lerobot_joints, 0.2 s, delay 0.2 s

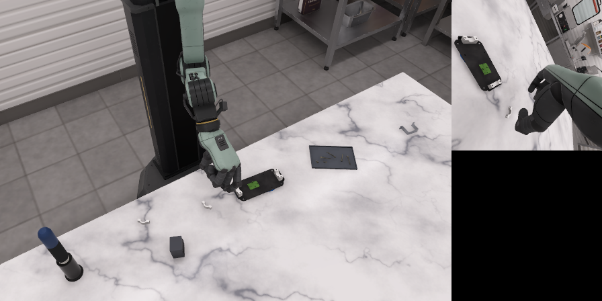R joints 24 -8 132 7 -85 -41, 464 -147 103, 4 -33 -94, 98 21 -3, 31, tips 22 22 131, 21 92 135, 8 53 89, -13 48 80. Torso joints 625. Camera 1016 -461 996, -55 34 -76, 53 85 0
{"j1.pos": 23.7, "j2.pos": -8.5, "j3.pos": 132.4, "j4.pos": 6.9, "j5.pos": -84.9, "j6.pos": -40.7, "grip.pos": 27, "thumb_x.pos": 22.0, "thumb_y.pos": 22.3, "thumb_z.pos": 130.8, "index_x.pos": 21.0, "index_y.pos": 91.5, "index_z.pos": 134.5, "middle_x.pos": 8.3, "middle_y.pos": 52.9, "middle_z.pos": 89.4, "ring_x.pos": -13.2, "ring_y.pos": 48.3, "ring_z.pos": 79.6, "t1.pos": 624.6}

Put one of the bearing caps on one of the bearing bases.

{"j1.pos": 39.1, "j2.pos": -1.6, "j3.pos": 121.2, "j4.pos": 28.7, "j5.pos": -94.0, "j6.pos": -51.7, "grip.pos": 12, "thumb_x.pos": 22.9, "thumb_y.pos": 36.3, "thumb_z.pos": 125.3, "index_x.pos": 22.6, "index_y.pos": 79.0, "index_z.pos": 132.3, "middle_x.pos": 8.3, "middle_y.pos": 51.8, "middle_z.pos": 85.4, "ring_x.pos": -13.2, "ring_y.pos": 48.3, "ring_z.pos": 75.6, "t1.pos": 624.6}
